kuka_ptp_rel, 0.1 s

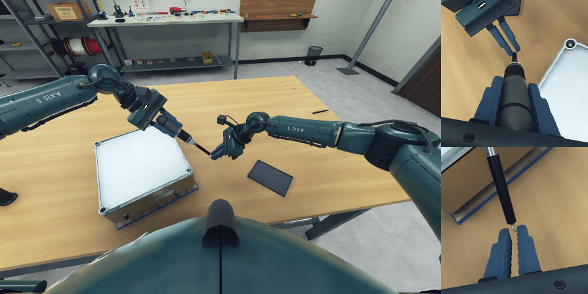R joints 73 28 -93 84 -75 45 -46, 487 22 65, 0 66 -75, 100 0 0, 9. L joints 81 53 -82 96 -65 66 -99, 487 145 195, 1 -64 -77, -71 54 -45, 29. Torso joints 364. Base. Head 0 48. Camera 109 0 530, 67 0 -74, 0 -100 0

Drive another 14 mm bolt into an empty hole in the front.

R: GRIP(9.6)
L: PTP_REL {A1 0.30, A2 0.27, A3 0.24, A4 -0.08, A5 0.31, A6 0.56, A7 -0.09}
L: GRIP(15.3)
